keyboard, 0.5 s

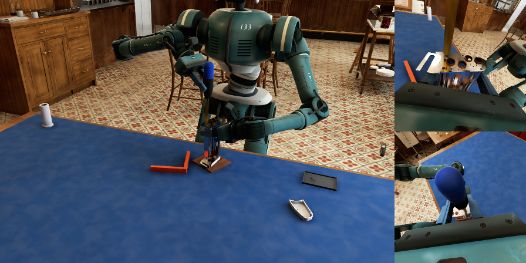R 38 360 1075, 57 64 -51, -65 -2 -76, 34. L 59 533 1095, -62 34 71, 75 0 66, 75. Base. Camera 670, 1 44 90, 100 -1 0

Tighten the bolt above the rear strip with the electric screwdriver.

R> f4 x34 L> x2
